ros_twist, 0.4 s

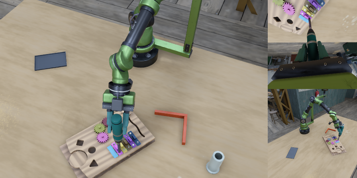R 519 147 194, 53 17 -83, -31 95 0, 37. Camera 936 397 993, -57 -26 -78, -42 91 0

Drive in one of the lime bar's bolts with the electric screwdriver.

twist: {linear: {x: 0.000, y: 0.000, z: 0.000}, angular: {x: 0.00, y: 0.00, z: 0.00}}
gripper: {position: 0.000}
